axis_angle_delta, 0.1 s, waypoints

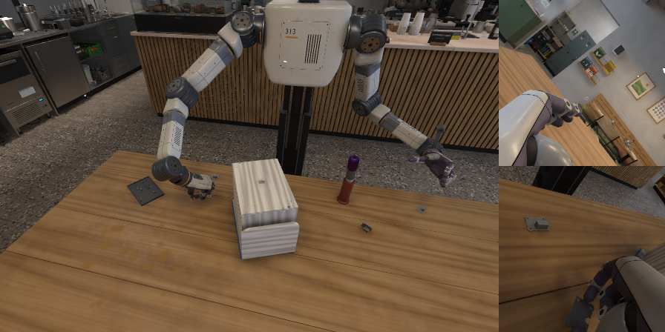R 474 -303 23, 0 0 -100, -69 72 0, 17, tips 17 25 107, 17 70 107, 7 45 63, -10 43 56, -22 42 51. L 318 478 177, 63 -77 9, -76 -64 -10, 96, tips 15 12 123, 21 -105 125, 4 -106 125, -12 -107 122, -28 -104 102. Base. Camera 1100 20 712, -77 -17 -62, -21 98 0

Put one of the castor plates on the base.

right position: 0.1 0.0 3.0; rotation: -0.80 -0.56 -0.20 0.6; gripper: 0.2; thumb: 0.1 0.7 -0.2; index: 0.1 -0.7 -0.3; middle: 0.0 0.0 0.0; ring: -0.1 -0.1 0.0; little: 0.1 0.0 0.0
left position: 0.0 0.0 0.0; rotation: -0.16 0.08 -0.98 0.5; thumb: 0.0 0.0 0.0; index: 0.0 -0.1 0.0; middle: 0.0 0.0 0.0; ring: 0.0 0.0 0.0; little: 0.0 0.1 0.0
base: 0.0 0.0 0.0
